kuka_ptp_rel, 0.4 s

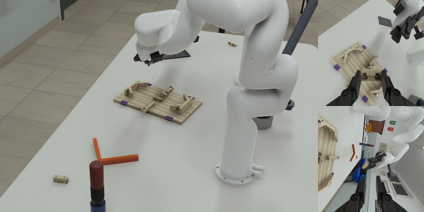R joints 4 2 -15 148 79 94 111, 395 -145 226, 0 100 -4, -15 4 99, 22. L joints 65 -14 -33 142 52 33 -64, 417 23 220, 6 -68 -73, -83 -44 34, 43. Camera 65 1464 896, 19 -84 -51, -97 -24 4

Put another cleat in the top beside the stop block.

R: PTP_REL {A1 -2.24, A2 -18.96, A3 2.78, A4 0.67, A5 -21.18, A6 -15.69, A7 8.69}
L: PTP_REL {A1 -5.69, A2 10.83, A3 10.15, A4 -6.33, A5 -26.74, A6 1.64, A7 45.66}
L: GRIP(33.9)
